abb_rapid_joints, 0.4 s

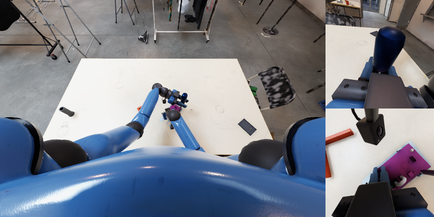R joints -29 -9 107 -4 -68 8, 447 -27 32, 47 19 -86, 37 -93 0, 9. L joints -21 23 68 70 -89 -89, 467 -161 154, -32 -88 -34, -94 34 0, 35. Torso joints 676. Base. Head 0 63. Camera 91 0 822, 45 0 -89, 0 -100 0
T_ROB_R: MoveAbsJ [-29.2,-8.9,107.1,-4.0,-67.7,7.9], vmax, fine, tool0;
T_ROB_R: g_MoveTo 9.1;
T_ROB_L: MoveAbsJ [-21.2,23.0,68.1,70.4,-89.5,-88.5], vmax, fine, tool0;
T_ROB_L: g_MoveTo 35.2;
Set_torso [676.1];
Set_base [0.0,0.0,0.0];
Set_head [0.0,63.3];

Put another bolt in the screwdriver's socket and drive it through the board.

T_ROB_R: MoveAbsJ [-29.1,-8.6,105.7,-3.9,-66.9,7.8], vmax, fine, tool0;
T_ROB_R: g_MoveTo 9.5;
T_ROB_L: MoveAbsJ [-20.9,23.6,67.1,70.5,-89.6,-88.9], vmax, fine, tool0;
T_ROB_L: g_MoveTo 0.6;
Set_base [0.1,0.1,0.0];
Set_head [0.1,63.3];
